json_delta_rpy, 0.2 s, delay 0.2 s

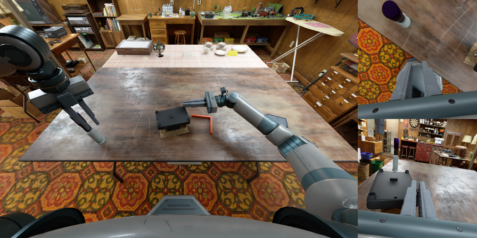R 628 -35 904, 1 99 -11, 100 -1 0, 6. L 407 331 1008, 0 0 -100, 70 -71 0, 22. Base. Head 0 50. Camera 132 1 1365, 64 0 -77, 0 -100 0

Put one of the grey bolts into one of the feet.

{"right": {"position": {"x": -0.1, "y": -1.0, "z": -1.0}, "grip": 0.00}}
